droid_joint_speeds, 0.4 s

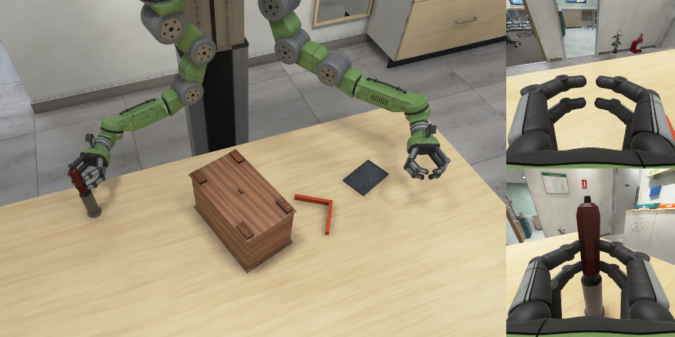R joints 77 -40 48 80 109 -55 13, 355 -574 917, 86 -50 2, -50 -86 -5, 18, tips 19 -18 144, 18 16 144, -18 16 144, -18 -17 144. L joints 35 23 47 23 90 -67 30, 752 424 982, 91 -34 -25, -35 -94 0, 12, tips 18 14 130, 18 -13 130, -18 -14 130, -18 14 131. Torso joints 665. Base. Camera 1341 -361 1988, -61 23 -76, 34 94 0

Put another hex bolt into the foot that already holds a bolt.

[0.00, 0.02, -0.02, -0.02, 0.02, 0.00, -0.03, 0.97, -0.002, -0.015, 0.010, 0.003, 0.020, 0.018, 0.003, 0.020, 0.017, 0.003, -0.020, 0.015, 0.00, 0.00, 0.00, 0.00, 0.00, 0.00, 0.00, 0.91, 0.000, 0.000, 0.000, 0.000, 0.000, 0.000, 0.000, 0.000, 0.000, 0.000, 0.000, 0.000, 0.000, 0.000, 0.000, 0.000]
